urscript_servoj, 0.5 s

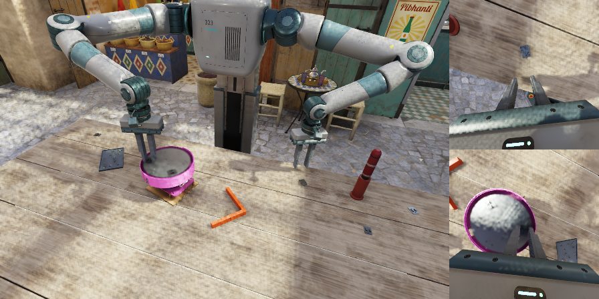R joints 91 31 -111 109 -96 70 64, 548 -127 135, 0 0 -100, 25 -97 0, 22. L joints 33 84 -83 141 -135 65 93, 260 401 36, 0 0 -100, 45 -89 0, 36. Torso joints 761. Base. Camera 1132 358 698, -76 -26 -59, -33 94 2
servoj([1.5878, 0.5405, -1.9336, 1.9050, -1.6781, 1.2243, 1.1251]) # right
rq_move(212) # right
servoj([0.5774, 1.4732, -1.4409, 2.4578, -2.3531, 1.1356, 1.6280]) # left
rq_move(183) # left
set_torso([0.761])
set_base([0.000, 0.000, 0.0000])

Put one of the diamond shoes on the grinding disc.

servoj([1.5864, 0.5405, -1.9341, 1.9027, -1.6788, 1.2235, 1.1232]) # right
rq_move(223) # right
servoj([0.6198, 1.4439, -1.3985, 2.3741, -2.2509, 1.1408, 1.5876]) # left
set_base([0.000, 0.000, -0.0001])
